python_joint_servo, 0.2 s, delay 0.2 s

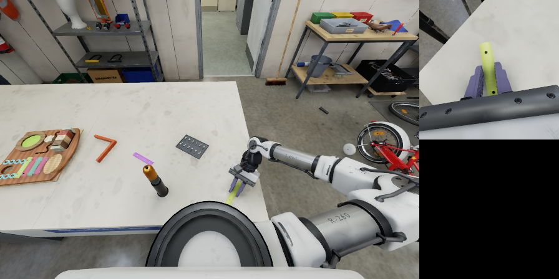R joints 82 95 -121 119 -63 76 -120, 474 -105 16, -50 35 -79, 58 82 0, 21. Torso joints 641. Base. Head 0 52. Camera 245 0 665, 62 0 -79, 0 -100 0
arm.servo_j([1.423, 1.661, -2.112, 2.074, -1.108, 1.322, -2.102])
arm.gripper.move(0.021)
torso.move(0.641)
base.move(0.000, 0.000, 0.000)
head.move(-0.001, 0.907)

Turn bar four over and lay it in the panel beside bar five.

arm.servo_j([1.443, 1.713, -2.047, 2.112, -1.050, 1.356, -2.088])
arm.gripper.move(0.015)
head.move(-0.002, 0.907)
